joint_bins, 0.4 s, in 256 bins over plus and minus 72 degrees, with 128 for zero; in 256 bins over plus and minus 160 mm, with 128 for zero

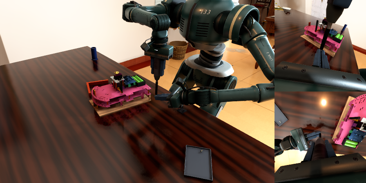R joints 96 0 -89 79 -84 92 59, 434 84 229, 0 0 -100, 34 -94 0, 31. L joints 26 56 -54 109 -60 26 -72, 433 95 104, 33 -89 -31, -94 -35 0, 2. Torso joints 376. Base. Camera 1024 696 634, -53 -68 -51, -79 62 0

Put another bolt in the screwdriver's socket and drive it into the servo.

129 128 129 128 129 129 128 1 128 128 128 128 128 128 127 0 128 128 128 128
